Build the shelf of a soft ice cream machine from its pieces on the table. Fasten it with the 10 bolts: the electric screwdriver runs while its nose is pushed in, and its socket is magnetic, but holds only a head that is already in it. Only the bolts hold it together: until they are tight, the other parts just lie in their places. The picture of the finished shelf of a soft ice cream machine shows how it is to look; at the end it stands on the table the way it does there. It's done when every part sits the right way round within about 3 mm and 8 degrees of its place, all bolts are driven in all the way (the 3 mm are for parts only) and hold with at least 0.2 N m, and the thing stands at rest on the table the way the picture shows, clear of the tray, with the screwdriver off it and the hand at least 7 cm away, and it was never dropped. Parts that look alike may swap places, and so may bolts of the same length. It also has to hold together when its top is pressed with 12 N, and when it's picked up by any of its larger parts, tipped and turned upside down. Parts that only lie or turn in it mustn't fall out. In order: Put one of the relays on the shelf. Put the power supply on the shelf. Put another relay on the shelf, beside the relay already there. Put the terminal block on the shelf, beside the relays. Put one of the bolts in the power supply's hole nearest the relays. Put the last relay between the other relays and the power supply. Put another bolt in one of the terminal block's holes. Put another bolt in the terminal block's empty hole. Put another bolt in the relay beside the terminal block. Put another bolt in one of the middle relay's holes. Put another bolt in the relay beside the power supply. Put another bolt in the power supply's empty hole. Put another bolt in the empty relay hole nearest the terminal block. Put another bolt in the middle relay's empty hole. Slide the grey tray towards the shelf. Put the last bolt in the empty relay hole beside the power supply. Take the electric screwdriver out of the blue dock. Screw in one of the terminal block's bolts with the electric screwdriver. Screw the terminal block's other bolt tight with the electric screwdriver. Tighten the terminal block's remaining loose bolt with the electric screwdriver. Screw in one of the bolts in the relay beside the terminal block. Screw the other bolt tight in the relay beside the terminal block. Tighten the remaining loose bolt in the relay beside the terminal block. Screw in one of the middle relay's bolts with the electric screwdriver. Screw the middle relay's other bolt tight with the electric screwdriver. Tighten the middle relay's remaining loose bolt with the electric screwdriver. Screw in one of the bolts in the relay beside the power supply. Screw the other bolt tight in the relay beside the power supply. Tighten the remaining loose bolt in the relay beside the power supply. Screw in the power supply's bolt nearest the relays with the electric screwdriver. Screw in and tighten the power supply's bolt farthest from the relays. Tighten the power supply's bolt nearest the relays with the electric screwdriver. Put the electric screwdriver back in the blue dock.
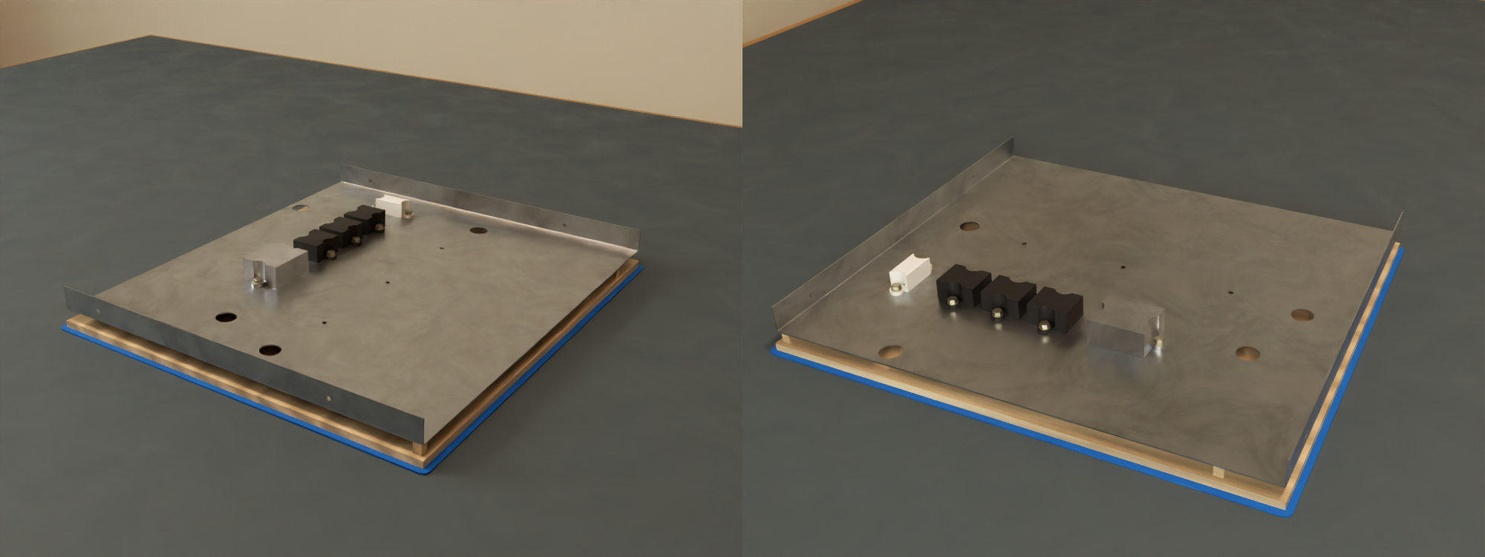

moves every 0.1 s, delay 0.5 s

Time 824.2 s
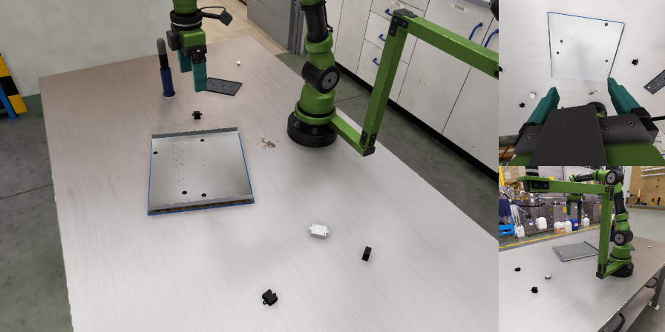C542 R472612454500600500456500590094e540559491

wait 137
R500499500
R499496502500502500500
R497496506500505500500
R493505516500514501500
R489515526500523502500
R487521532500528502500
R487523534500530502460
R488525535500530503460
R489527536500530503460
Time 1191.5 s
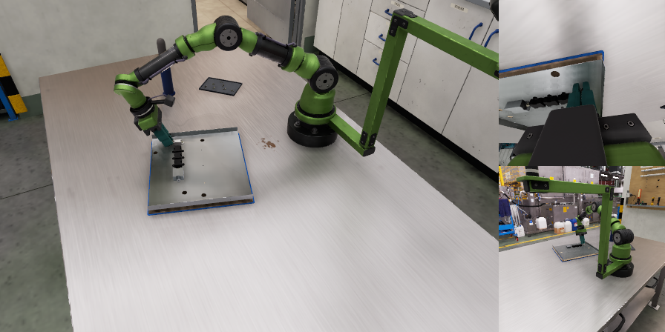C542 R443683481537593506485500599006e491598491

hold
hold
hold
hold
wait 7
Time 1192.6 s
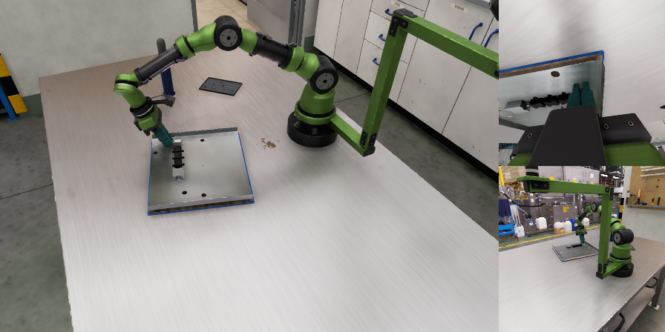C542 R443683481537593506485500599006e491598491

hold
hold
hold
hold
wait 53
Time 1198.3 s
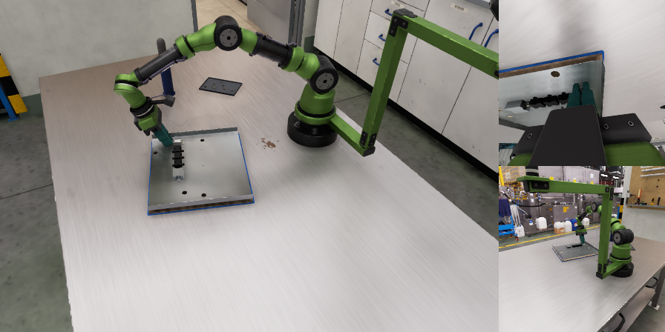C542 R443683481537593506485500599006e491598491

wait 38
R500500500500500500515
R500500500500500500505
hold
hold
R500500500500500500494
hold
R501497501500501501500
R501491502
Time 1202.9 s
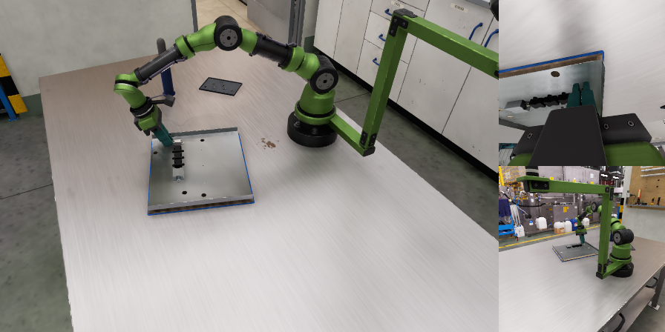C542 R443683481537593506485500599013e491598491

R502484509500506503497
R506480522501516509500
R510477533501523513500
R512476538502527515500
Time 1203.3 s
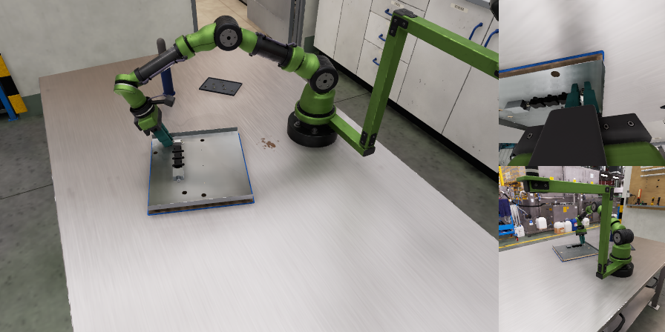C542 R443683480537593506485500599011e491598491

R512478540503529515500
R512481541504529515500
R511485541506528515500
R510488541509528514500
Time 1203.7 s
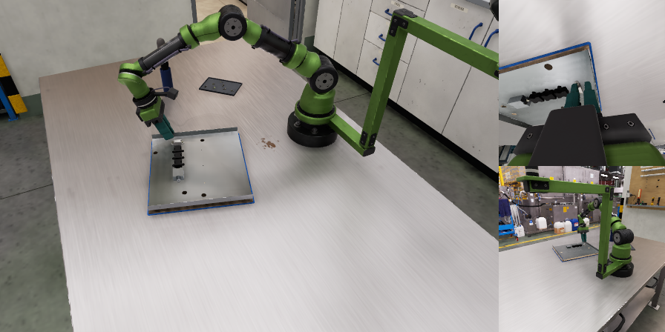C542 R444678484534594503492499600012e496589495

R510491541510529513500
R510493541511529512500
R511494542512528510500
R511495541513528509500
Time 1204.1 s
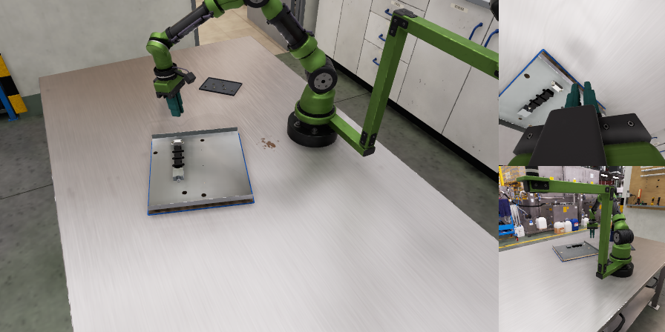C542 R450667502508600498538499592011e513572501

R511497541514529508500
R511500540515529506500
R511502540516529505500e486508488
R511503541517529503500
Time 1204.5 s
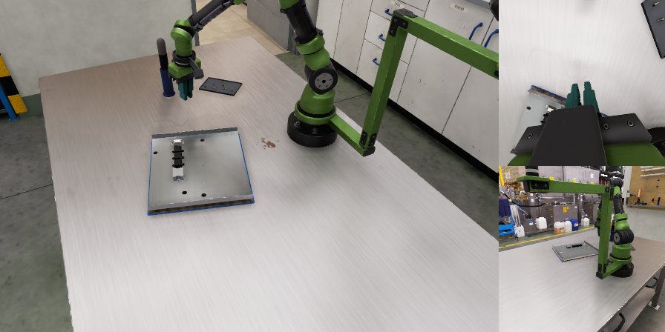C542 R455663520490599513574498568011e525564500

R511505541517529501500
R511507540517529500500
R512511540517529498500
R512515541516528496500
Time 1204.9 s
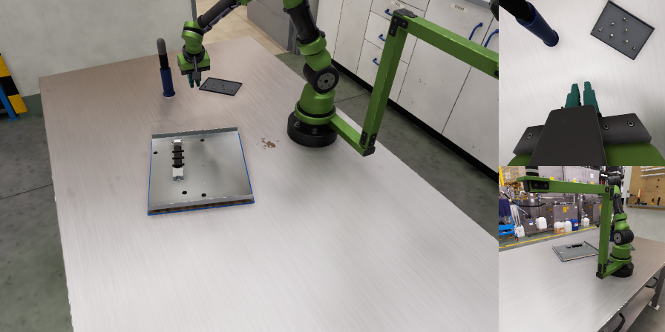C542 R459662536489593534593498536011e526564496

R512519540515528495500
R511521539514527494500
R509519533512523494500
R506515523509517495500
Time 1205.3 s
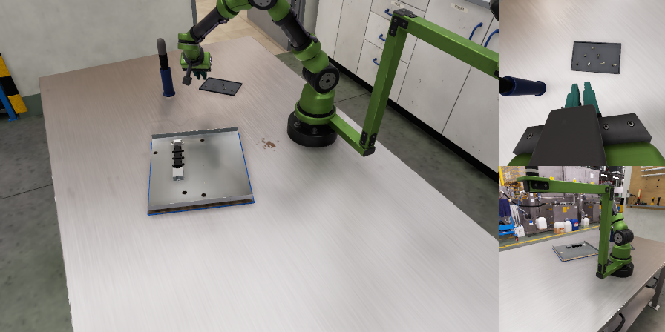C542 R464664554506581558600498492011e514572490

R504509514505510497500
R502504506502504499500
hold
hold
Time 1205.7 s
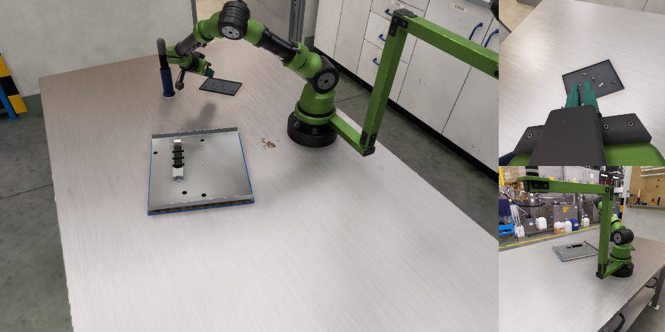C542 R470672573543563565584498446011e494593492

hold
hold
hold
hold
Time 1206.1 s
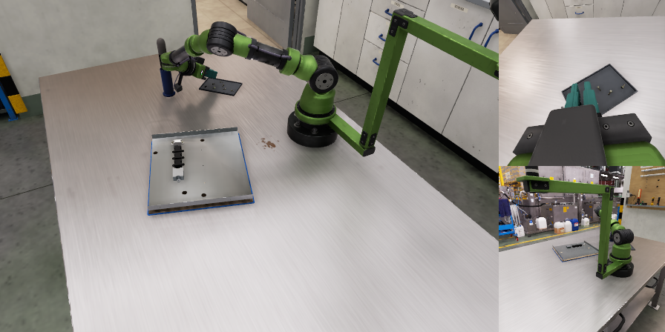C542 R472676580557554562573500432011e487606498

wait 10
R500504501
R500510501
R499514500
R499515500
R500513500
R501509500
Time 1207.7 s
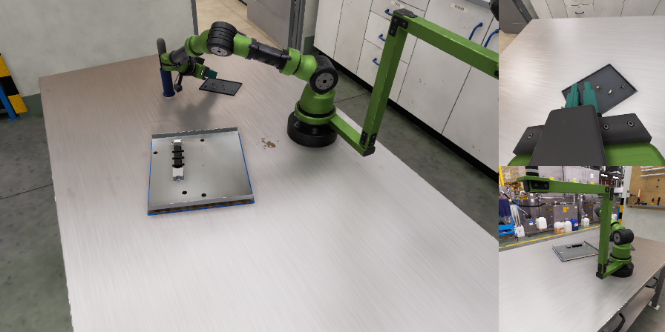C542 R472676580557554562574500432011e487605498

R500504500
hold
hold
hold
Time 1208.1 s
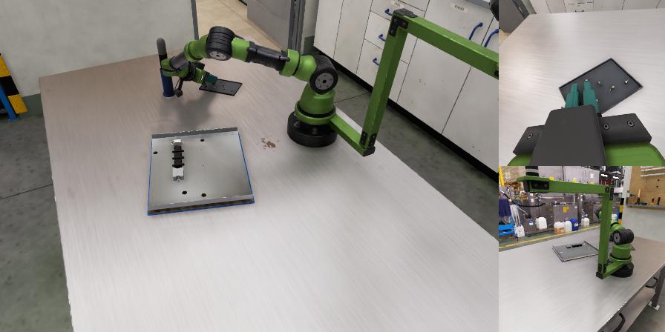C542 R472681580557554562574500432011e486609499

R500500500
hold
hold
R500500500500500500496
hold
hold
R500500500500500500504
R500500500500500500504
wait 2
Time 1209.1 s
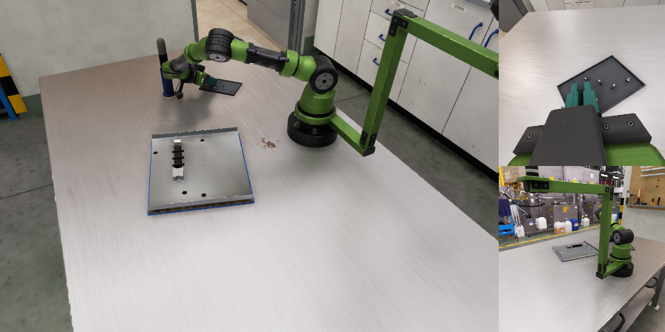C542 R472684580557554562574500432011e486610499

hold
hold
hold
R500500500500500500504
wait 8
R500498499500500501500
R500493497
R499488489497502503500
R498484475493505507500
R497483463490507510500
R495484456488508512500
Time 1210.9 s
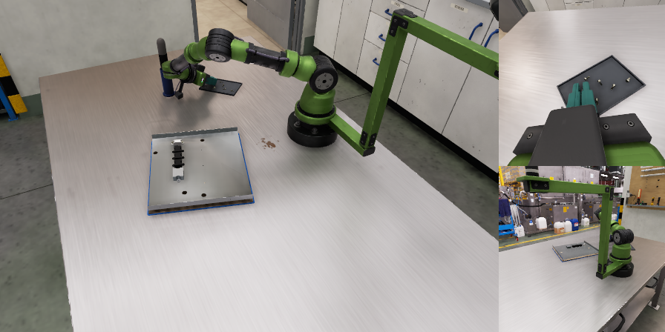C542 R472684580557554562574500432006e486610499

R495486452488509513500
R495489450488509514500e522467496
R495492449488510514500
R492493449488510515500
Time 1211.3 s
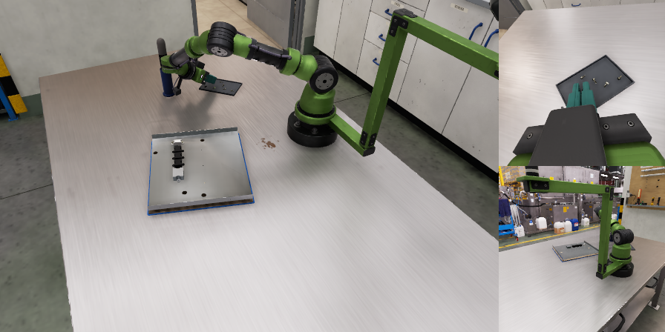C542 R472679575555561557571501430006e488603497

R490495448489510516500
R489497448489509516500
R489498449490509516500
R489500449490509517500
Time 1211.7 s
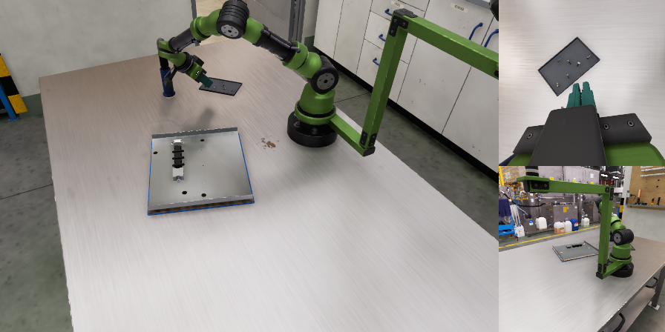C542 R469673554547579539562502422006e497588494

R491502449491509517500
R494502449492509517500
R497503450493509517500
R499504450493509517500
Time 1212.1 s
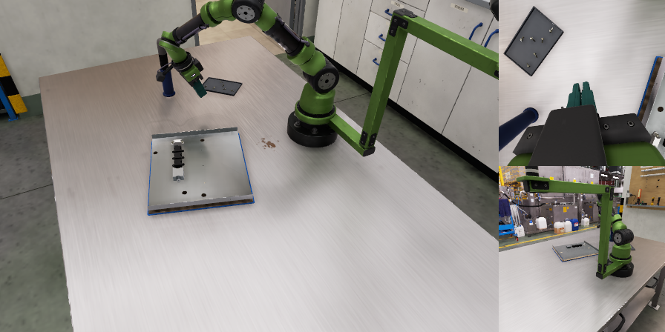C542 R465671532530593519550501413006e507578491

R500505450494509518500
R500507451495508518500
R500509453495508517500
R499510456495508516500
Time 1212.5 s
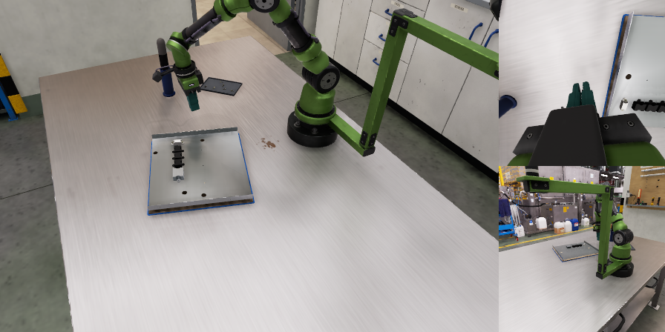C542 R461671512510599506539501408006e518570487

R498510466497506513500
R498510481498503508500
R499509492499501503500
hold
